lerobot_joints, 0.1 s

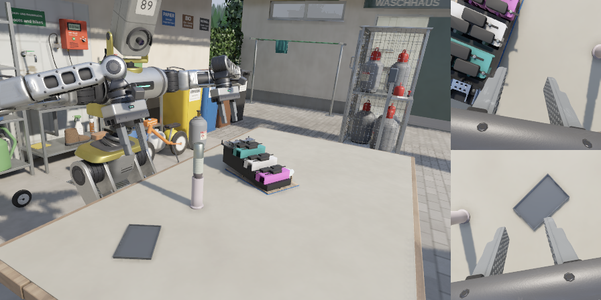R joints 92 78 -72 128 -93 93 50, 385 -301 255, 33 0 -94, 0 -100 0, 45. L joints 96 50 -76 124 -92 96 59, 401 163 260, 29 -4 -96, -24 -97 -4, 48. Torso joints 369. Base. Camera 963 -850 526, -46 83 -32, 86 51 7
{"right_j1.pos": 91.9, "right_j2.pos": 77.6, "right_j3.pos": -71.8, "right_j4.pos": 128.5, "right_j5.pos": -92.5, "right_j6.pos": 92.7, "right_j7.pos": 50.1, "right_grip.pos": 41, "left_j1.pos": 96.0, "left_j2.pos": 49.8, "left_j3.pos": -76.0, "left_j4.pos": 123.9, "left_j5.pos": -91.8, "left_j6.pos": 96.4, "left_j7.pos": 59.2, "left_grip.pos": 43, "t1.pos": 369.2, "forward.pos": 0.0, "left.pos": 0.0, "turn_left.pos": 0.0}

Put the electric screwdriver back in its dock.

{"right_j1.pos": 91.9, "right_j2.pos": 77.6, "right_j3.pos": -71.8, "right_j4.pos": 128.5, "right_j5.pos": -92.6, "right_j6.pos": 92.8, "right_j7.pos": 50.2, "right_grip.pos": 42, "left_j1.pos": 95.2, "left_j2.pos": 57.8, "left_j3.pos": -75.1, "left_j4.pos": 127.5, "left_j5.pos": -93.0, "left_j6.pos": 96.4, "left_j7.pos": 62.2, "left_grip.pos": 43, "t1.pos": 369.2, "forward.pos": 0.1, "left.pos": -0.1, "turn_left.pos": 0.0}
